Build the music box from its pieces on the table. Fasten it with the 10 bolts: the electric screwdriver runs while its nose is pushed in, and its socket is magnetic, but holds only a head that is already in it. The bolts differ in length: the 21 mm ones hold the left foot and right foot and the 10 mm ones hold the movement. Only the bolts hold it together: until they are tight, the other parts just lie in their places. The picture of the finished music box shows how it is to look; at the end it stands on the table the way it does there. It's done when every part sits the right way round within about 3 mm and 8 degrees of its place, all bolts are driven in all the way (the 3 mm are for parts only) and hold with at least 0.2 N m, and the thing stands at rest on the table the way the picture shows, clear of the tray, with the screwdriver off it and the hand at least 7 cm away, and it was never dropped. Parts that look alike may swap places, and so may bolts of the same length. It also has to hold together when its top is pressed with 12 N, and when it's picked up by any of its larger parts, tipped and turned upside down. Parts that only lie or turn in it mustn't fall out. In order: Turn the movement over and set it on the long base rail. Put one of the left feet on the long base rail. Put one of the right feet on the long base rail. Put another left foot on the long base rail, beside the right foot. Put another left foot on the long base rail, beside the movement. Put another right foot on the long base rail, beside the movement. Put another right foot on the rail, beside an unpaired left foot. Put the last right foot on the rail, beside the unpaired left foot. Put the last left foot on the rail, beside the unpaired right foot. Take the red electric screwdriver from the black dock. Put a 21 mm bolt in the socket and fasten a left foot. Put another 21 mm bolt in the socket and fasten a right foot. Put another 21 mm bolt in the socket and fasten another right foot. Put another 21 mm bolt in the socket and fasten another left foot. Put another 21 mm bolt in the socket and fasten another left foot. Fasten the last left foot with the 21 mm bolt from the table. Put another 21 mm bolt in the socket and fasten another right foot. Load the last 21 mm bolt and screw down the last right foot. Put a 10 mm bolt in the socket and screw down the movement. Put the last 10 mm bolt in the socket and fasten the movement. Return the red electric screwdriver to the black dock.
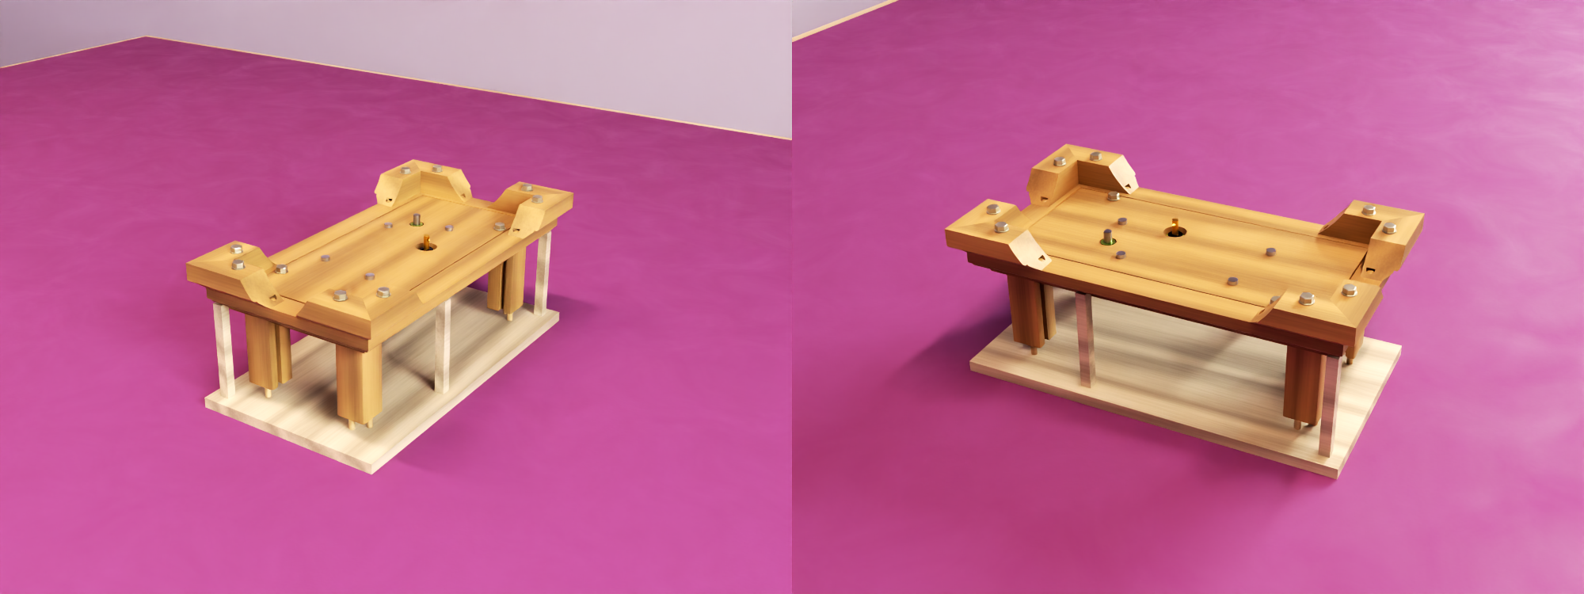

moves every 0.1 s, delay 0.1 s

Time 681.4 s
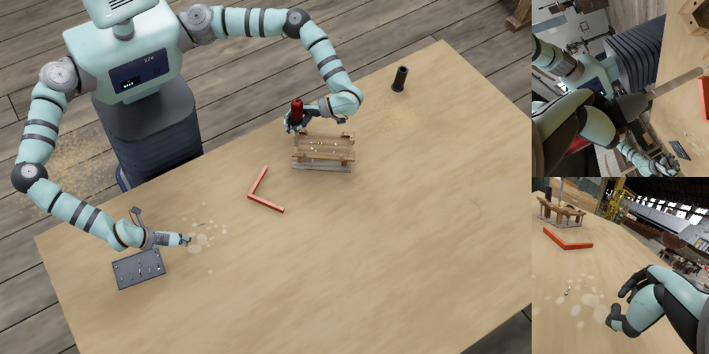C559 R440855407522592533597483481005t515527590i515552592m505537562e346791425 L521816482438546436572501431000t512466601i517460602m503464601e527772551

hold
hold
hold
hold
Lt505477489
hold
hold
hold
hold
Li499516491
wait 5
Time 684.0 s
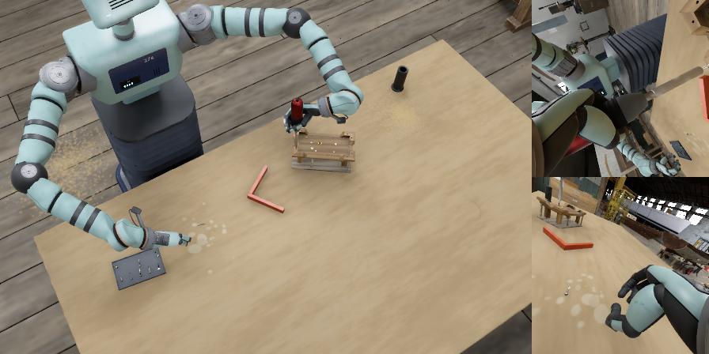C559 R439855407522592533597483481005t515527590i515552592m505537562e346791425 L521816482438546436572501431000t512466602i517460602m503464601e527772551

hold
hold
hold
hold
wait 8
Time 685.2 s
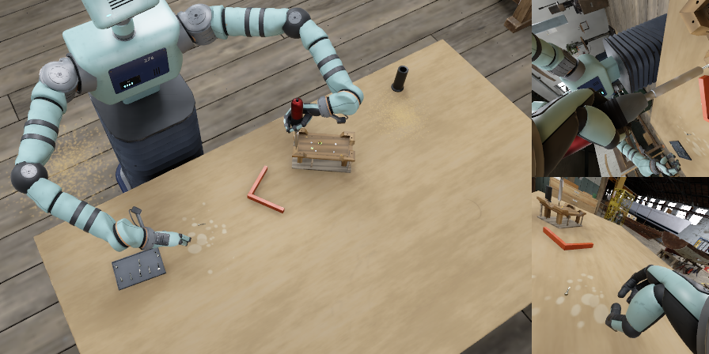C559 R439855407522592533597483481005t515527590i515552592m505537562e346791425 L521816482438546436572501431000t512466602i517460602m503464601e527772551

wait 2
L498498501
hold
L498499500
L498499500
L499499500
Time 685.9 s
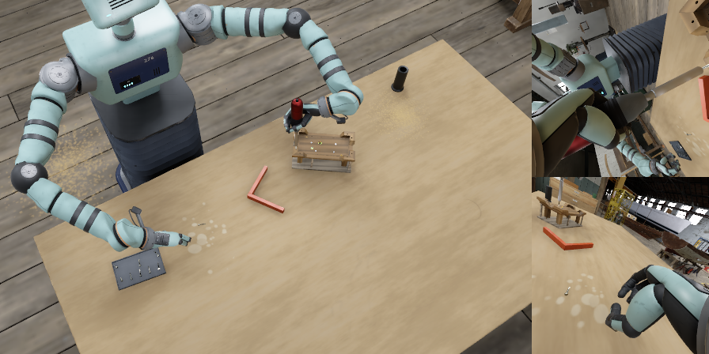C559 R439855407522592533597483481005t515527590i515552592m505537562e346791425 L521816482438546436572501431000t512466602i517460602m503464601e527772551

L499499501
L498499501
L498499501
L498499501
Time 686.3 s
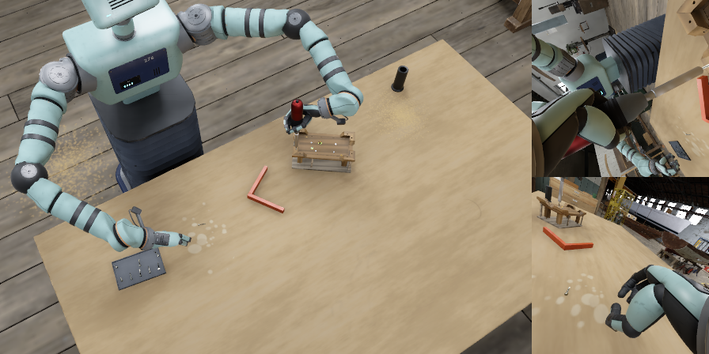C559 R439855407522592533597483481005t515527590i515552592m505537562e346791425 L521817481438546436572501431000t512466602i517460602m503464601e527772550

L498500501
L498500501
L499500501
L499501501
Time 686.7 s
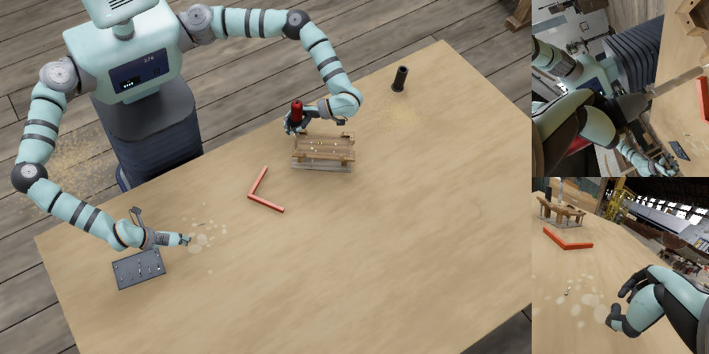C559 R439855407522592533597483481005t515527590i515552592m505537562e346791425 L521818481438546436572501431000t512466602i517460602m503464601e527773550

L498501501
L498501501
L498500501
L498499501
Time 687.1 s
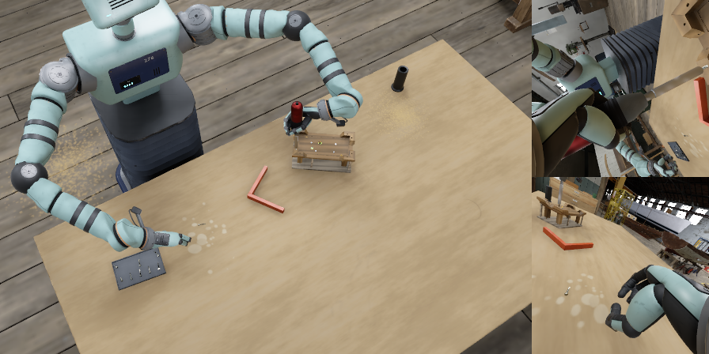C559 R439855407522592533597483481005t515527590i515552592m505537562e346791425 L521819481438546436572502431000t512466602i517460602m503464601e527774550

L498499501
L498499501
L498499501
L498500501
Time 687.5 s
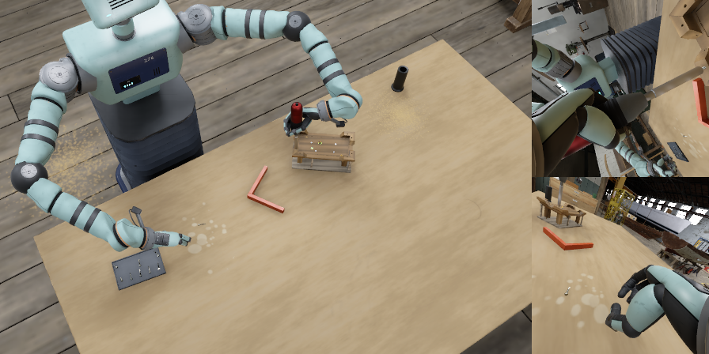C559 R439855407522592533597483481005t515527590i515552592m505537562e346791425 L521820481438546436572501431000t512466602i517460602m503464601e527774550

hold
L499497501
hold
hold
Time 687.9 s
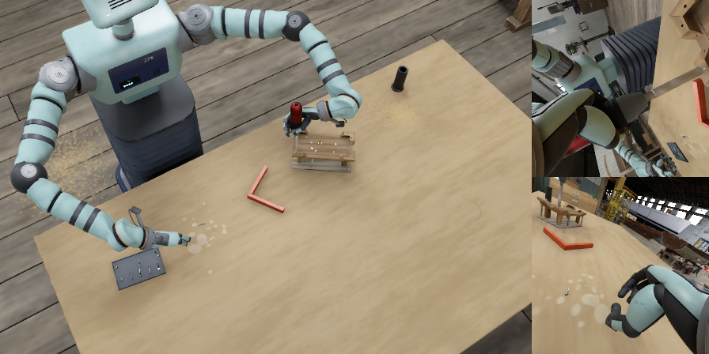C559 R439855407522592533597483481005t515527590i515552592m505537562e346791425 L521820482438547437572501431000t512466602i517460602m503464601e527774550

hold
hold
hold
hold
hold
hold
hold
hold
hold
hold
hold
hold
hold
hold
Lt504476488
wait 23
L498498501
L498500501
L498501501
